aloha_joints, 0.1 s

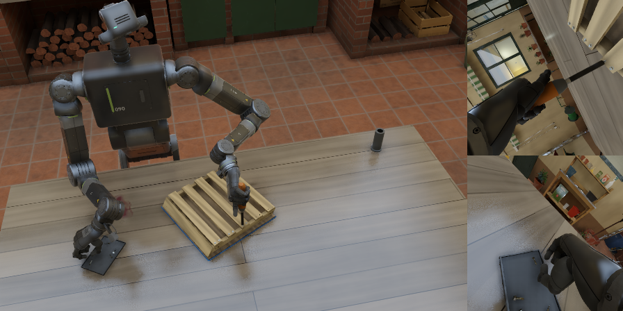R joints 22 3 -25 88 -33 -110 89, 459 -223 20, 2 -10 -99, 23 -97 10, 2, tips 17 34 106, 18 60 108, 7 43 74, -10 41 66, -21 39 60. L joints 8 51 -22 122 -11 -59 -17, 494 379 199, 58 76 -31, -78 62 8, 0, tips 66 -96 78, 22 -30 71, 6 -28 61, -11 -27 54, -28 -40 69. Torso joints 324. Base. Camera 1534 163 1415, -72 10 -68, 18 98 -4
[0.146, 0.892, -0.378, 2.133, -0.191, -1.026, -0.302, 0.00, 0.066, -0.096, 0.078, 0.022, -0.030, 0.071, 0.006, -0.028, 0.061, -0.011, -0.027, 0.054, -0.028, -0.040, 0.069, 0.380, 0.058, -0.444, 1.530, -0.572, -1.914, 1.550, 0.02, 0.017, 0.034, 0.106, 0.018, 0.060, 0.108, 0.007, 0.043, 0.074, -0.010, 0.041, 0.066, -0.021, 0.039, 0.060, 0.324, 0.000, 0.000, 0.000]

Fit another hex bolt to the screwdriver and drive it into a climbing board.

[0.136, 0.888, -0.380, 2.122, -0.205, -1.015, -0.294, 0.00, 0.064, -0.095, 0.080, 0.022, -0.029, 0.067, 0.006, -0.031, 0.059, -0.011, -0.028, 0.051, -0.028, -0.040, 0.067, 0.381, 0.058, -0.444, 1.530, -0.572, -1.915, 1.550, 0.02, 0.018, 0.035, 0.106, 0.018, 0.060, 0.108, 0.007, 0.043, 0.074, -0.010, 0.041, 0.065, -0.021, 0.039, 0.059, 0.324, 0.000, 0.000, 0.000]
